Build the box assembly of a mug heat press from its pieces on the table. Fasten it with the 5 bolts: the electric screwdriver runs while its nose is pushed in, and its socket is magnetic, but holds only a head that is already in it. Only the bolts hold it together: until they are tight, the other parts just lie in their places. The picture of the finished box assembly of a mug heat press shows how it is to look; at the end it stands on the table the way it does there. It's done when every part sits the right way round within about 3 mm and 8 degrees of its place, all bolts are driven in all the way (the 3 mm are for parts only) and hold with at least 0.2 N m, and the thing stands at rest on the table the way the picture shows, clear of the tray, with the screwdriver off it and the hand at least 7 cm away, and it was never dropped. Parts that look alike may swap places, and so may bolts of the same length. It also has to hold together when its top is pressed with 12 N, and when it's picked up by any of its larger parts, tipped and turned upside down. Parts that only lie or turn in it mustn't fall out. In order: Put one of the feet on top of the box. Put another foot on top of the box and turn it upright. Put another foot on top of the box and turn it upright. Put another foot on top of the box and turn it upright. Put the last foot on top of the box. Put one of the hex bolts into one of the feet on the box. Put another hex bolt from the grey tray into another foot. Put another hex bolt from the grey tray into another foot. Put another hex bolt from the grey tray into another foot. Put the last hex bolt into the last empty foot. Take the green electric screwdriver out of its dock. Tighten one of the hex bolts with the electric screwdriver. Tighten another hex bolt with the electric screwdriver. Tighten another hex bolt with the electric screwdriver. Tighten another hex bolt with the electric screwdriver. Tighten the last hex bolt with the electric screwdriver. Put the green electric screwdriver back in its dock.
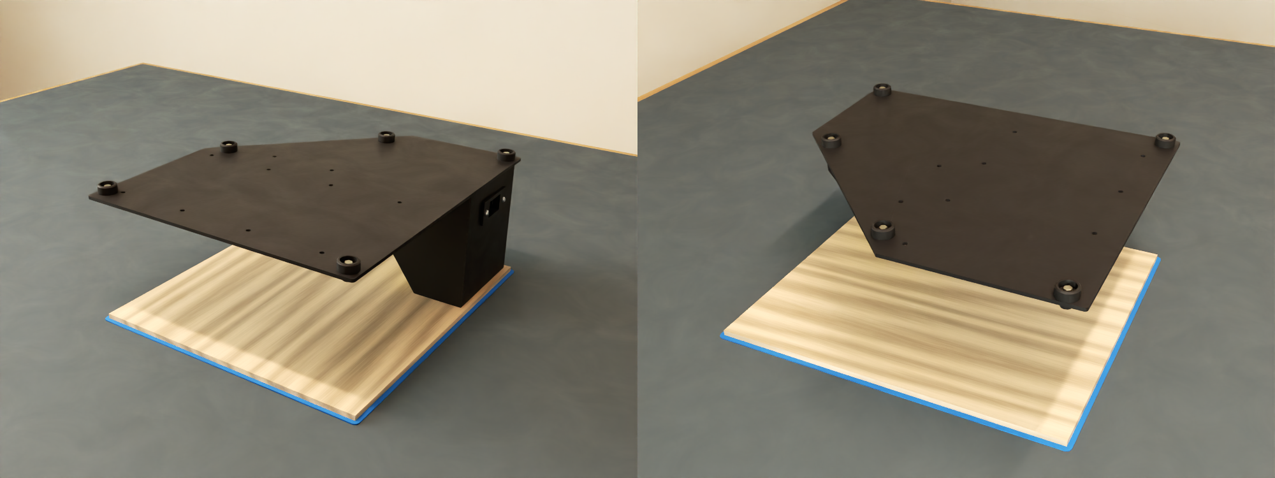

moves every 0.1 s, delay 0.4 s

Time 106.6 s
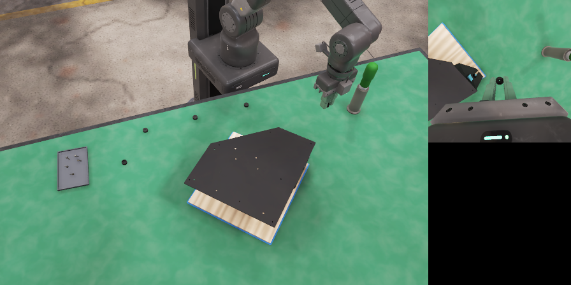C554 R581717439499600500584500554016e545612513

R489509478
R493511487
R497510495
R499506500
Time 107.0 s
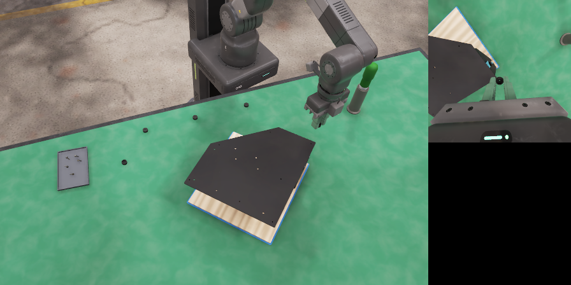C554 R572718421499600500584500554016e546617501

hold
hold
hold
hold
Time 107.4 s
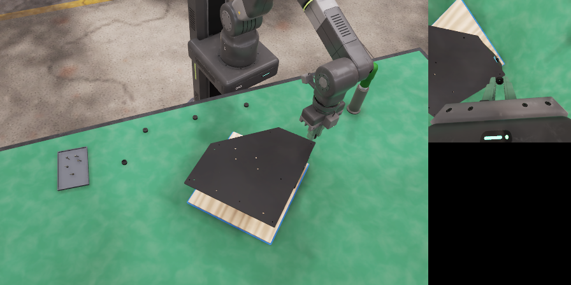C554 R570723416499600500584501554016e546620495

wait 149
R500503501
R500507500
R499510500
R499511501
R500511501
R500510501
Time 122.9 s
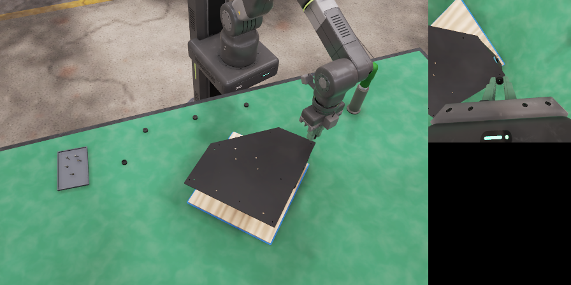C554 R570724416499600500584501554016e547620494

R500508501
R500505501
R500503501
R499502501
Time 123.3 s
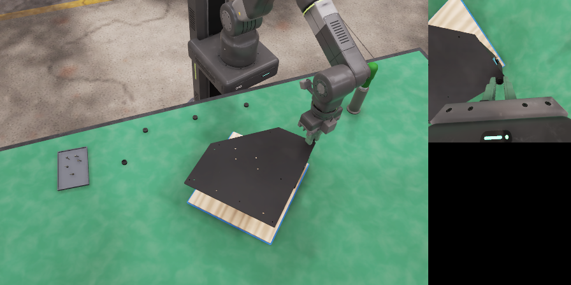C554 R570728416499600500584501554016e548621492

hold
hold
hold
hold
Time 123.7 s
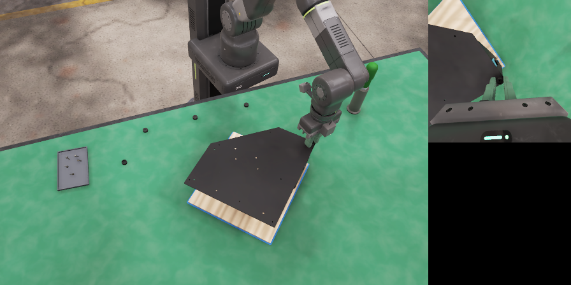C554 R570731416499600500584501554016e548622491

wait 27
R499501501500500500515
R499501501500500500510
hold
hold
hold
hold
hold
hold
hold
hold
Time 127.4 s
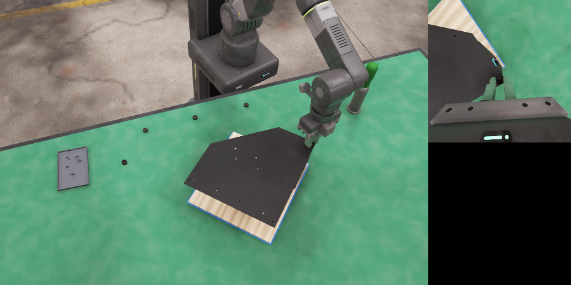C554 R570731416499600500584501554026e548622491

R500499500
hold
R500499501
hold
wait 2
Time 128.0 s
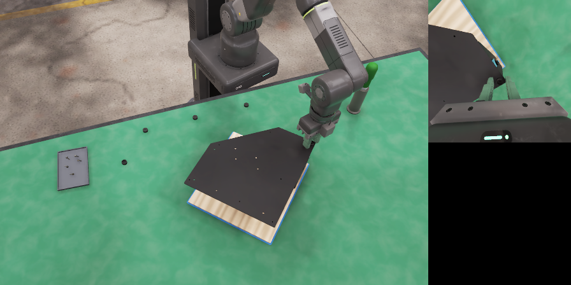C554 R570732416499600500584501554026e548622491

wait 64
R500498501
R500493501
R499486501500499500514
R497475504501497499500
R493468510501493498500
R484476524502485496500
R475491537504477495500
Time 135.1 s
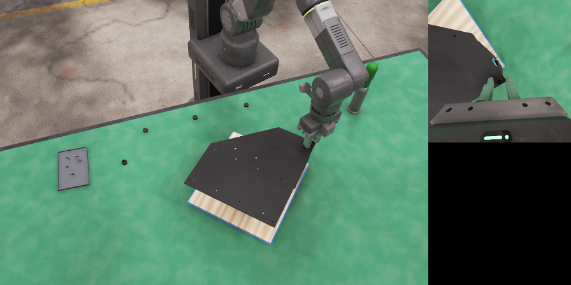C554 R570730416499600500584501555026e548621492

R472507543504473493500
R472517543502473492500
R473522542501474492500
R473523542500474492500
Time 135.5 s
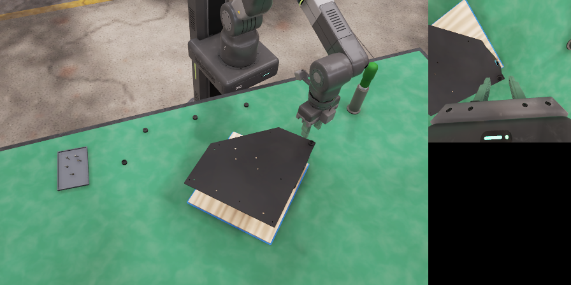C554 R565720423503600503574496567040e541615501

R473523542499474492500
R472523541497475492500
R472522540496476493500
R472522541496476493500
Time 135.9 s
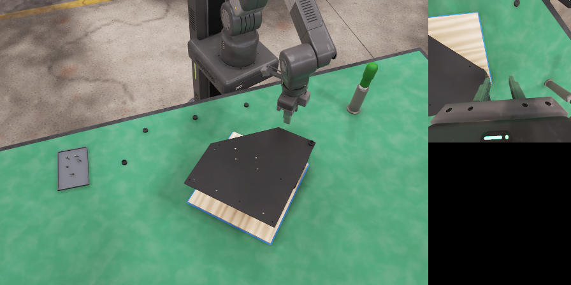C554 R555726439511599508545487588040e535612507

R472523541495476493500
R473524539494477494500
R476524536494480495500
R479523531495484496500
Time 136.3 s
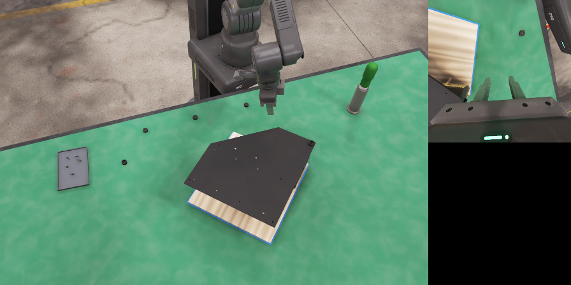C554 R541737458520597511504488599040e528609513

R484522523497490498500
R489520516499495499500
R495516508
R498510503
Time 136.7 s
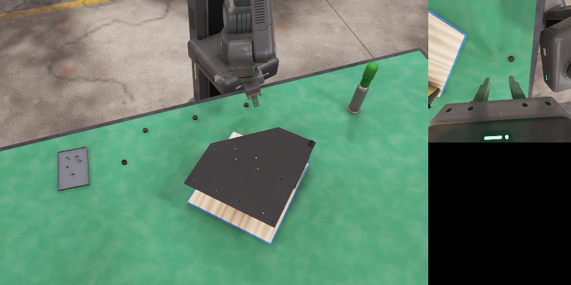C554 R531746473526596511475496597040e525609512

R500505500
hold
hold
hold
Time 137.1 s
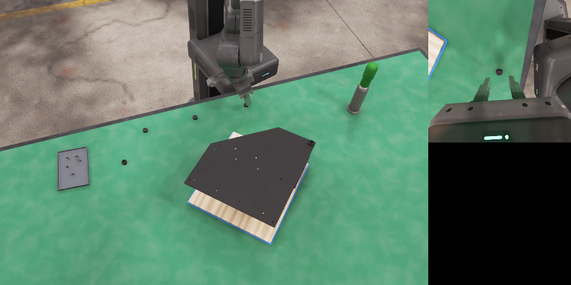C554 R526755480528595511466499594040e523612503

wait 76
R500501501
R500504501
R500508500499500500492
R500510500
R500510500
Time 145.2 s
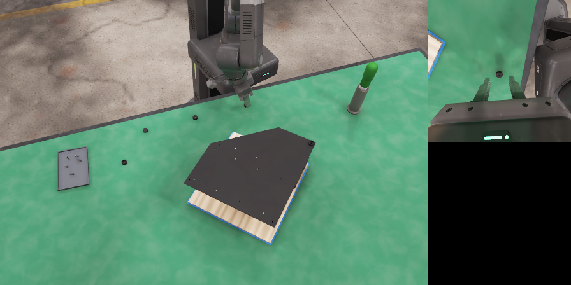C554 R526756480527596511466499594040e523613503

R500508500
R500506500
R500504501
R500502501
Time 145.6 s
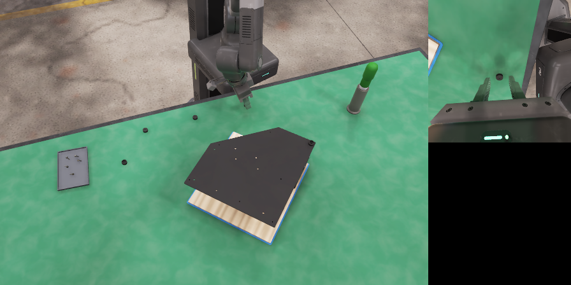C554 R526759480527596510466500594040e523614499

hold
hold
R500500500500500500479
hold
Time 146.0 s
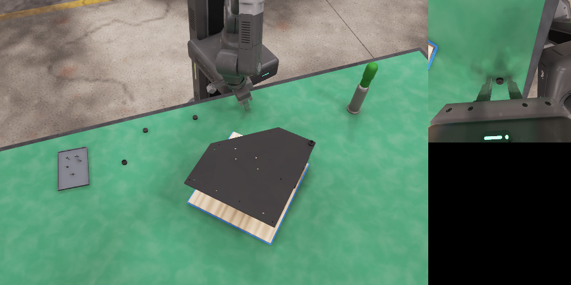C554 R526762480527596510466500594032e523616495

hold
hold
hold
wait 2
R501499501500500500495
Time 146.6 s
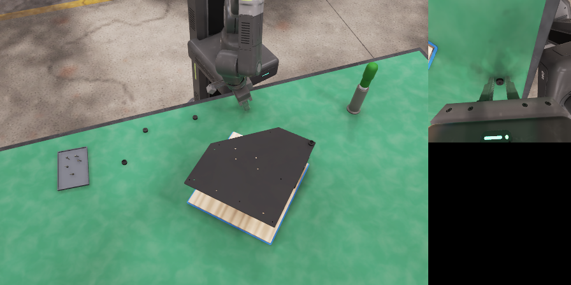C554 R526762480527596510466500594016e523616494

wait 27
R500498501
R500493501
R500484500501500501500
R501472499503498502500
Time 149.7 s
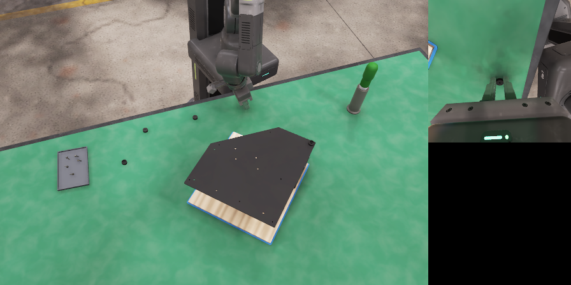C554 R526762480527596510466500594016e523616495

R504463495507495504500
R510459489513491511500
R514461481517489519500
R518468472515489526500
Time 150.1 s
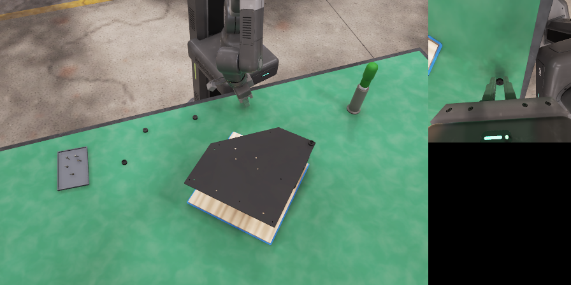C554 R526758480527596511465498594016e523614499

R520475466510490531500
R521481464503491534500
R521484463497492534500
R520485464490493533500
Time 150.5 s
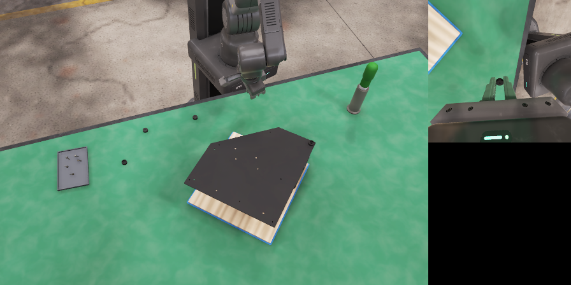C554 R530741473504595531457474586016e528610511

R518486464485493532500
R518486465480492529500
R518486465476492526500
R518486467473492523500
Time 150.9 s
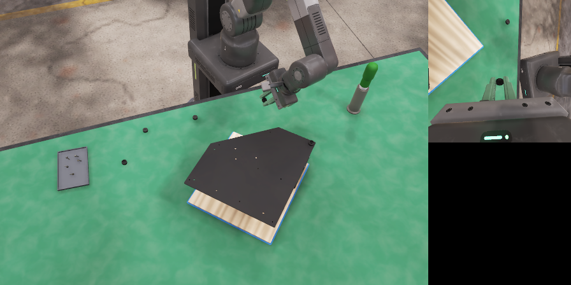C554 R540731456450582527467453582016e548617501

R518488468472492519500
R518490469473492515500
R516494472477492511500
R514501478485494507500
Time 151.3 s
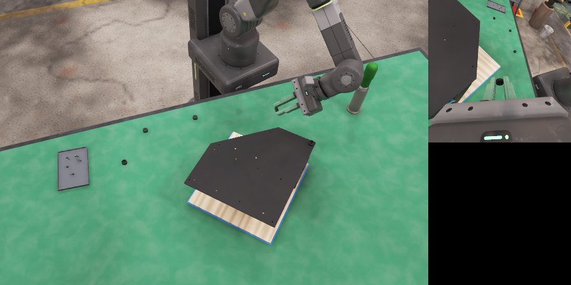C554 R547726442423564500473468591016e559622498

R511506484492497503500
R505508492
R501507498499500500500
hold
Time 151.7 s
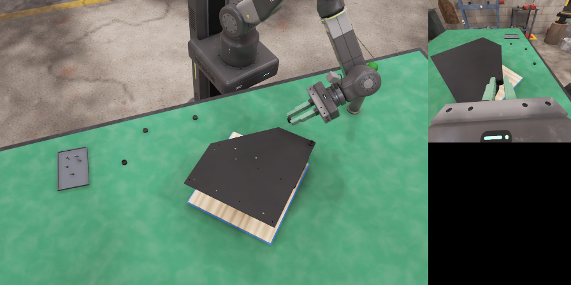C554 R556723429414541470466497594016e570630494

hold
hold
hold
hold
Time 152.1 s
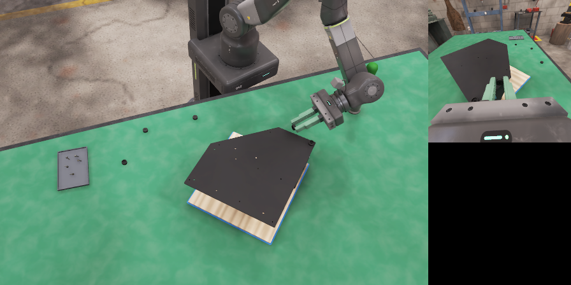C554 R557725427413539469466500594016e573633492

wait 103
R497500500
R493500499
R488500497
R483500495
R481500493
R481501494
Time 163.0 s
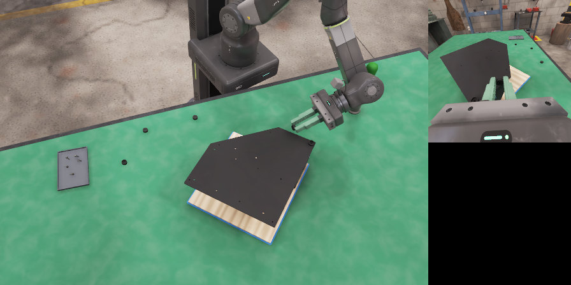C554 R557726426414539469466500594016e572633491

R482501495
R484500496
R486501496
R488502497
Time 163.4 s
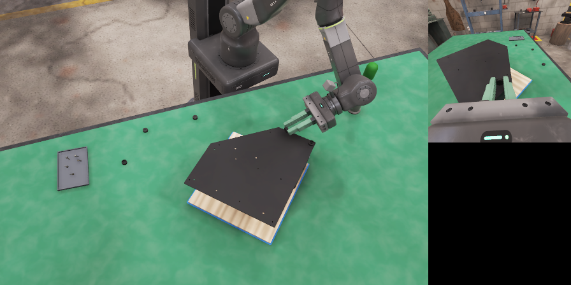C554 R550726424414539469466500594016e568632489

R492503498
R495504499
R497504500
R498503501
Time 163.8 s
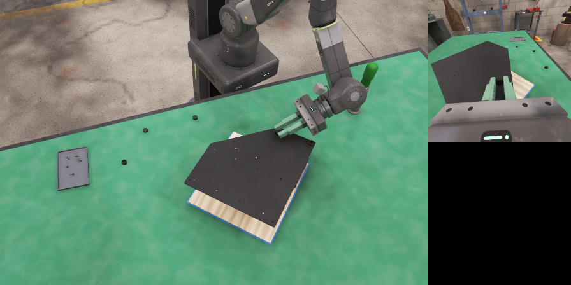C554 R544726422414539469466500594016e566631488

R499501501
hold
hold
hold
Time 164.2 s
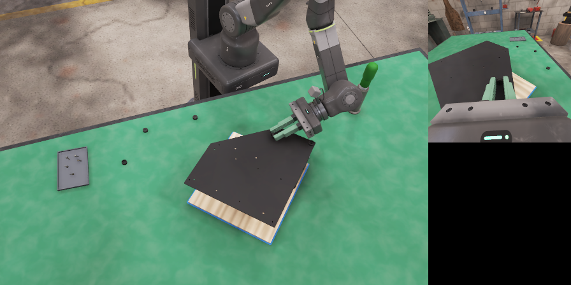C554 R542728421414539469466499594016e565632486

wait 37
R500500501500500500514
R500500501500500500512
hold
hold
hold
R499499500
R499498500500500499500
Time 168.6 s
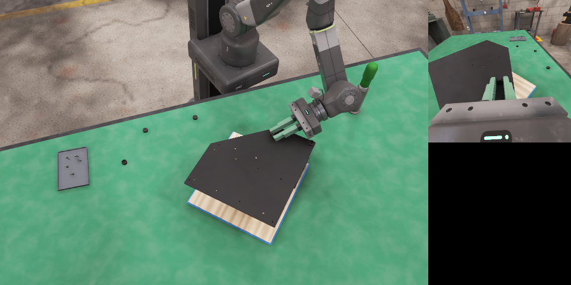C554 R542729421414539469466499594016e565632486

R499496501501500497500
R499496501503500492500
R499498501505500486500
R499498500506500480500
